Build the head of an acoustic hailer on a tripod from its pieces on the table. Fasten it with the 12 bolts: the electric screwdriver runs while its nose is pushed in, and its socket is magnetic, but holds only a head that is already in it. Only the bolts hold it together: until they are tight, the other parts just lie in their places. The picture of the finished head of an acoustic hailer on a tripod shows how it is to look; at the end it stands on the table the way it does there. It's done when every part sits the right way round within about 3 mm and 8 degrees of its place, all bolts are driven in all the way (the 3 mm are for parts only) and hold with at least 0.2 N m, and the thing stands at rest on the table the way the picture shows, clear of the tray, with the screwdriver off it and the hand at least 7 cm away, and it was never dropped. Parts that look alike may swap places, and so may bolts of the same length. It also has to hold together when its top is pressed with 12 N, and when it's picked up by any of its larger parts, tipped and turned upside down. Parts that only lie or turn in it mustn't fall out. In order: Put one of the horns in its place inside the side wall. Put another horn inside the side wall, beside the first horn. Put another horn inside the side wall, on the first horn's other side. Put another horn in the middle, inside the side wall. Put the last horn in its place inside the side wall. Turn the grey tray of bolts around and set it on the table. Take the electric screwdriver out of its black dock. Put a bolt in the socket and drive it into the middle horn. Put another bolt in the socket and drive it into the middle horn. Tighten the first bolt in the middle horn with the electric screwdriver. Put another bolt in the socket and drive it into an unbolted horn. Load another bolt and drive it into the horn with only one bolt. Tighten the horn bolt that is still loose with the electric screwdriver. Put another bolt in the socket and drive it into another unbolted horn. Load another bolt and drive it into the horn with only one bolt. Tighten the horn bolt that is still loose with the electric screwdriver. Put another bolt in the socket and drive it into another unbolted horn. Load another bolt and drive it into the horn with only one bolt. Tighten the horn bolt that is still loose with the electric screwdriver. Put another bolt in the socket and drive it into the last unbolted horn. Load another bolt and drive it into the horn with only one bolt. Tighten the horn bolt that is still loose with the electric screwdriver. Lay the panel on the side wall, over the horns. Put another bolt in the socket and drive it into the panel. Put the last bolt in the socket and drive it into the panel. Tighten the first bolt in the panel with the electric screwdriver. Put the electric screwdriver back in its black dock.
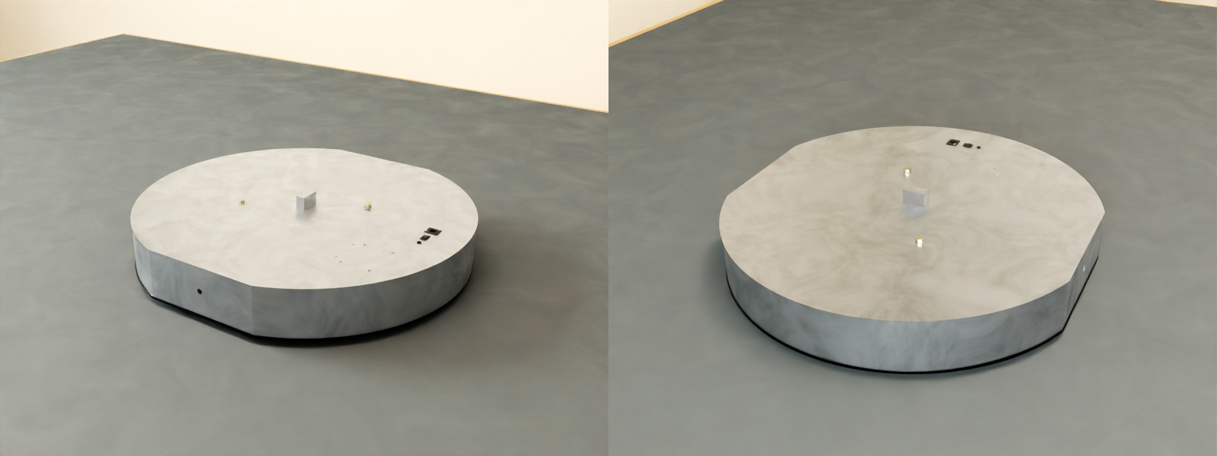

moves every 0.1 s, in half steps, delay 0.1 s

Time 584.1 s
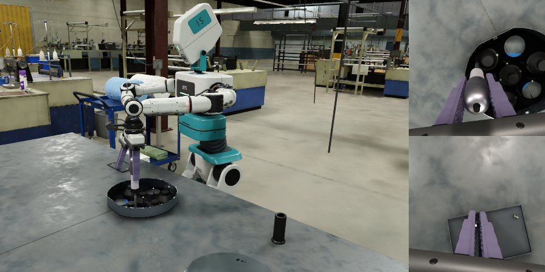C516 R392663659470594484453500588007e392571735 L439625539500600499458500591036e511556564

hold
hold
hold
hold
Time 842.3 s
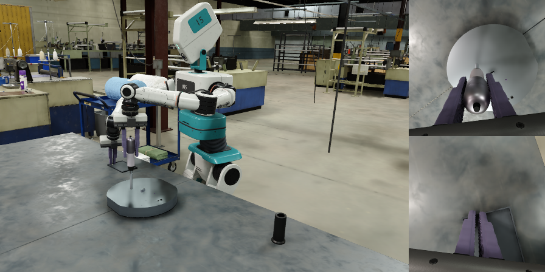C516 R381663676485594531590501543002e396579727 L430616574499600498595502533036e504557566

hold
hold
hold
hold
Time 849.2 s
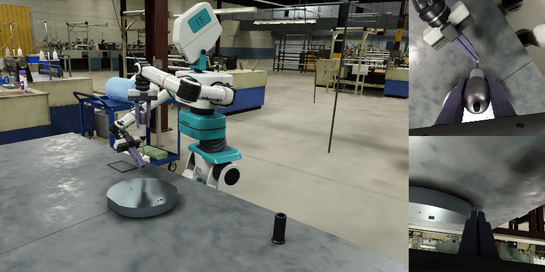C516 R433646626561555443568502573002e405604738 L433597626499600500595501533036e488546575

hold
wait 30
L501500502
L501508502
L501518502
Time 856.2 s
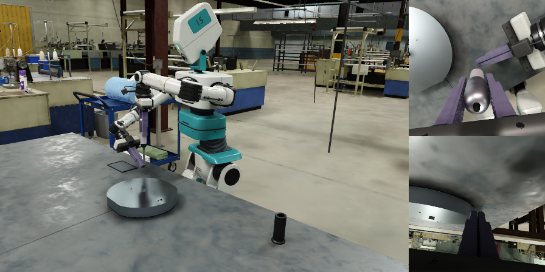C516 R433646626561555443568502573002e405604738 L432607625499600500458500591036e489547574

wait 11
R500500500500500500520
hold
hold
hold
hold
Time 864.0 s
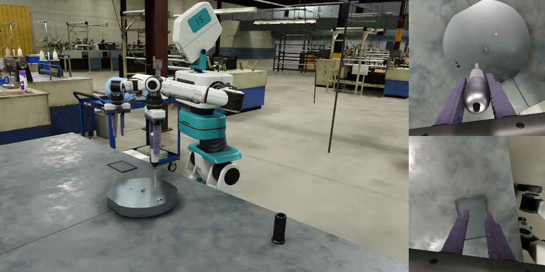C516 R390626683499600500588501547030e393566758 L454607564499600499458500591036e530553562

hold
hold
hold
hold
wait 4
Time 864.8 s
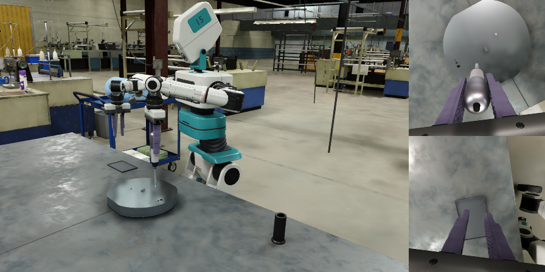C516 R390626683499600500588501547030e393566758 L454607564499600499458500591036e530553562

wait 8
L497506499
L496518500
L496524500
L497522499
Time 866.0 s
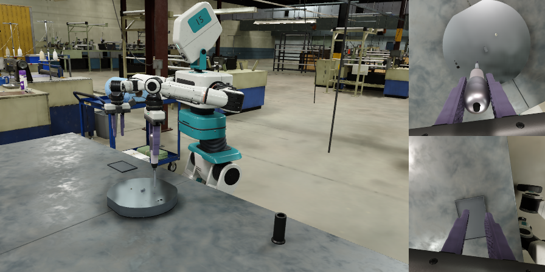C516 R390626683499600500588501547030e393566758 L454610564499600499458500591036e530554562

L500516500
L500510500
L500504500
L500502500
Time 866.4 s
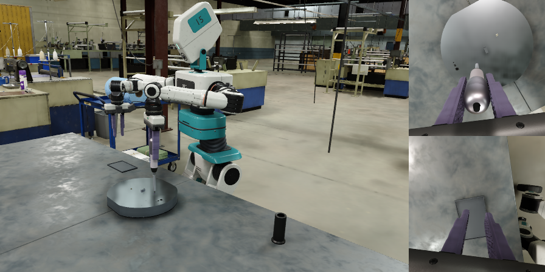C516 R390626683499600500588501547030e393566758 L453613564499600499458500591036e530555562

L500502500
L500502500
L500502500
hold
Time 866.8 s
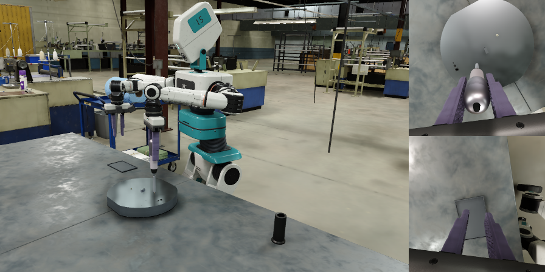C516 R390626683499600499588501547030e393566758 L453614564499600499458500591036e530555562

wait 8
L498500501
L498500504
hold
hold
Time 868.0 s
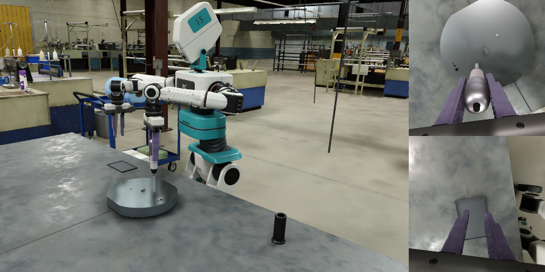C516 R390626683499600500588501547030e393566758 L453614564499600499458501591036e529555562

L502498499
L501498497
hold
hold
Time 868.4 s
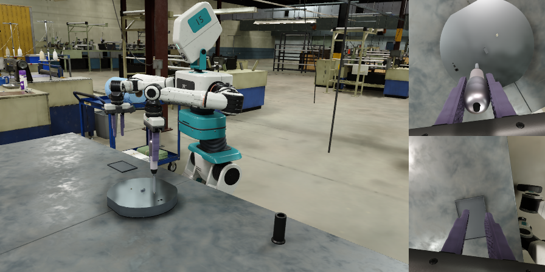C516 R390626683499600500588501547030e393566758 L453615564499600499458500591036e530555562

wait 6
L501498502
L502498503
L502500503
L501502502
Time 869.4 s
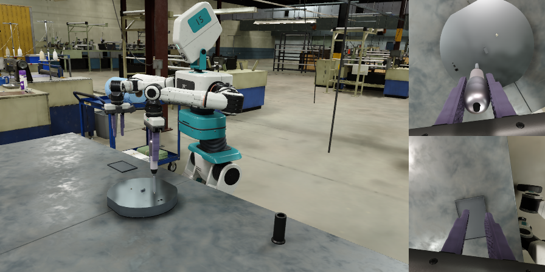C516 R390626683499600499588501547030e393566758 L453615564499600499458501591036e530555562

L500502500
L500502500
hold
hold
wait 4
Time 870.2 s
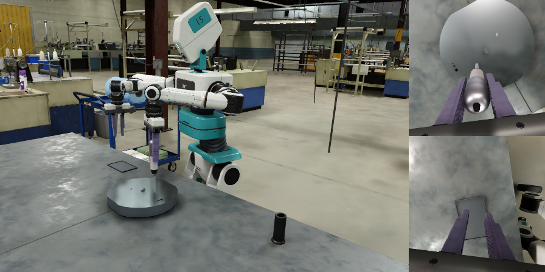C516 R390626683499600499588501547030e393566758 L453615564499600499458501591036e530555562

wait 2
L501502497
L500502496
L499502491
L499502491
L500502496
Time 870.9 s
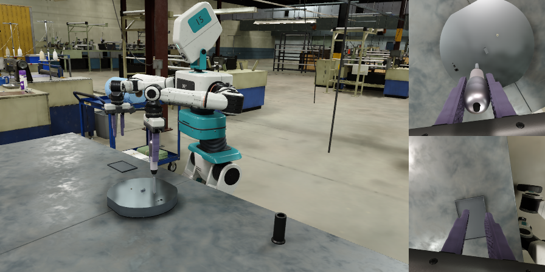C516 R390626683499600499588501547030e393566758 L453615563499600501458499591036e530555562

L499500503
L500500504
hold
hold
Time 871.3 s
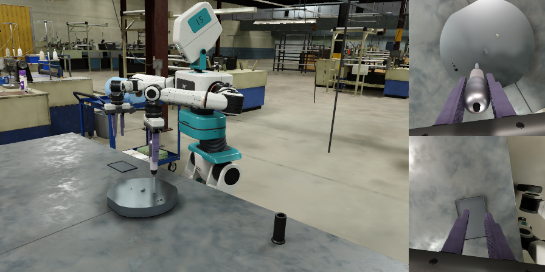C516 R390626683499600499588501547030e393566758 L453615564499600499458501591036e530555562

hold
hold
hold
hold
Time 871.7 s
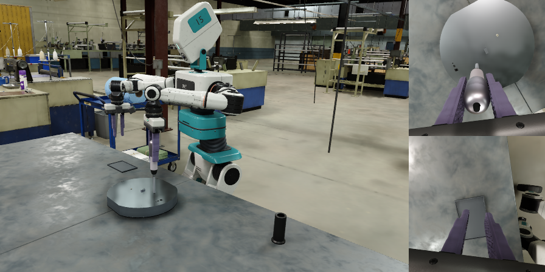C516 R390626683499600499588501547030e393566758 L453615564499600499458500591036e530555562

hold
hold
L500504500
L500506500
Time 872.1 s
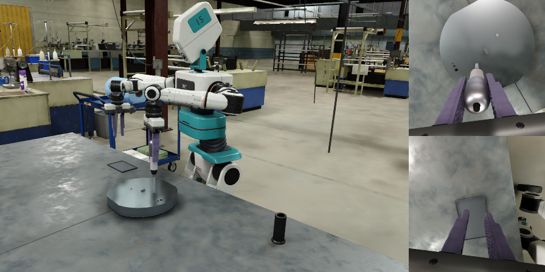C516 R390626683499600499588501547030e393566758 L453615564499600499458500591036e530555562

L500510500
L500512500
hold
hold
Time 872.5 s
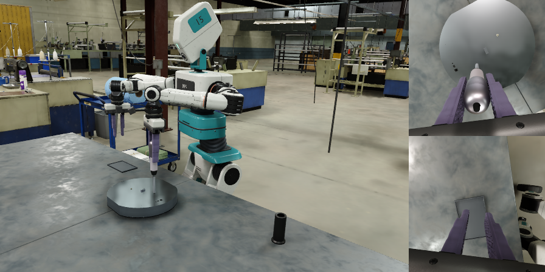C516 R390626683499600499588501547030e393566758 L453616564499600499458501591036e530556562

hold
hold
hold
hold
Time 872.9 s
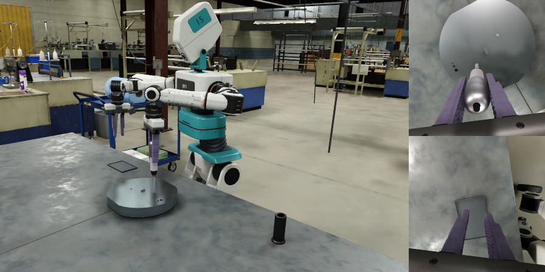C516 R390626683499600499588501547030e393566758 L453616564499600499458501591036e530556562

hold
hold
hold
hold
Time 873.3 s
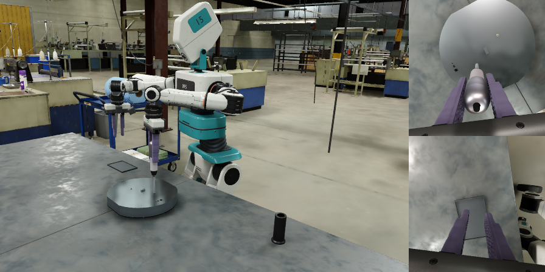C516 R390626683499600499588501547030e393566758 L453616564499600499458501591036e530556562

hold
hold
L500502500
L500500500
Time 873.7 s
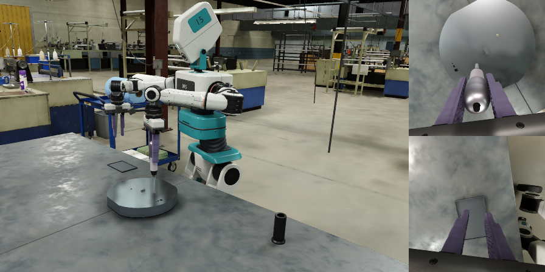C516 R390626683499600499588501547030e393566758 L453616564499600499458501591036e530556562

L500500500
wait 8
L500504500
L500506500
L500508500
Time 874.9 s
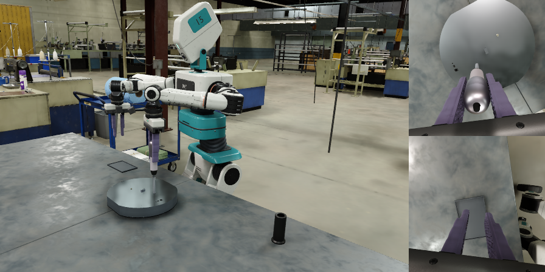C516 R390626683499600499588501547030e393566758 L453616564499600499458501591036e530556562

L501508502
L501510502
hold
hold
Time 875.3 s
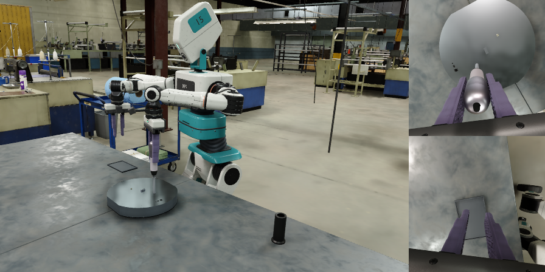C516 R390626683499600499588501547030e393566758 L453616564499600499458501591036e530556562

L500508500502500499500
L500510500
hold
hold
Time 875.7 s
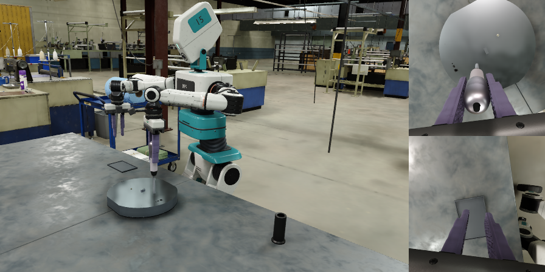C516 R390626683499600499588501547030e393566758 L453617564499600499458501591036e530556562

hold
hold
hold
hold
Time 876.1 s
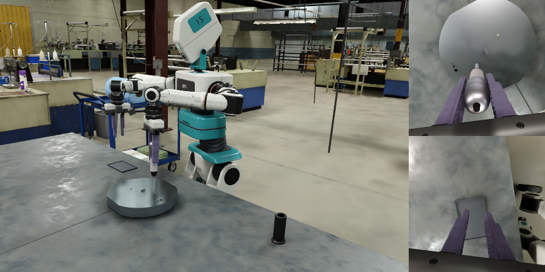C516 R390626683499600499588501547030e393566758 L453617564499600499457501590036e530556562

hold
hold
hold
hold
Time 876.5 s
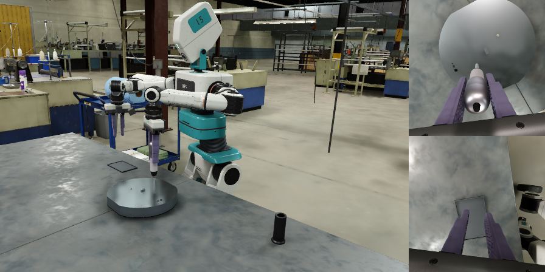C516 R390626683499600499588501547030e393566758 L453617564499600499458501591036e530556562

hold
hold
hold
hold
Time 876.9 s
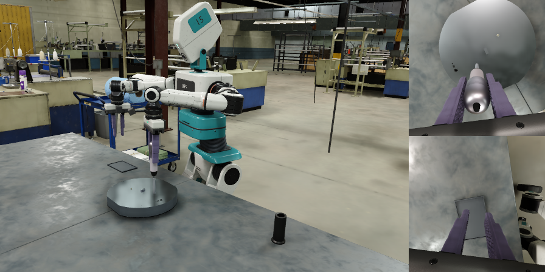C516 R390626683499600499588501547030e393566758 L453617564499600499458501591036e530556562

hold
hold
hold
hold
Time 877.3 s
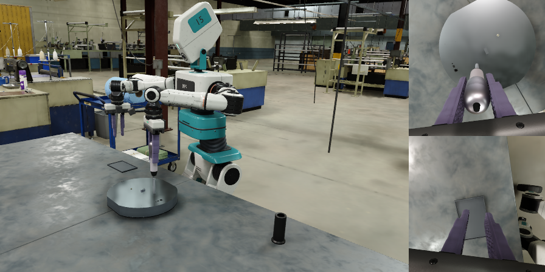C516 R390626683499600499588501547030e393566758 L453617564499600499458501591036e530556562

hold
hold
L501504502
L503500501
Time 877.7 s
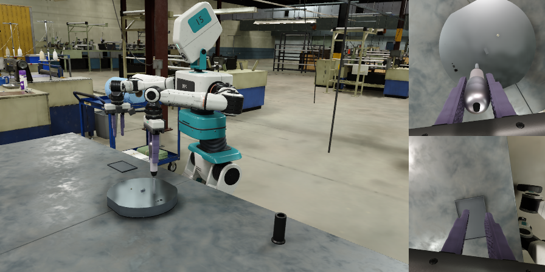C516 R390626683499600499588501547030e393566758 L453617564499600499458501591036e530556562

L503490501
L502474499
L495454503
L484442507
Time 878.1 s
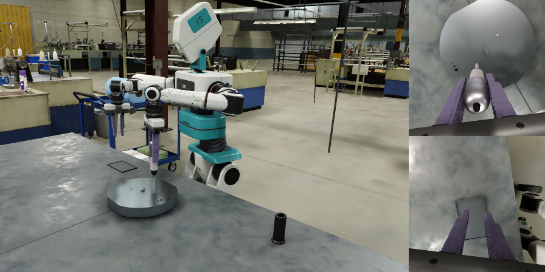C516 R390626683499600500588501547030e393566758 L453613564499600499458500591036e529554562

L468450512e464474503
L450462518
L435478524
L425494526
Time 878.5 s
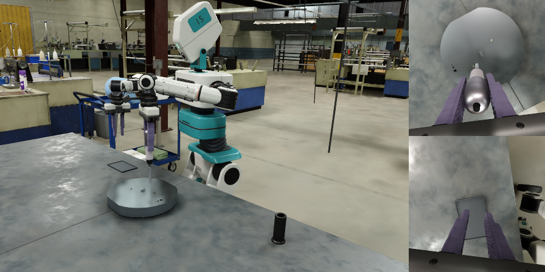C516 R390625683499600500588501547030e393566758 L445604567500600500458500591036e518550563

L426506525
L440512520
L459514513
L476512507
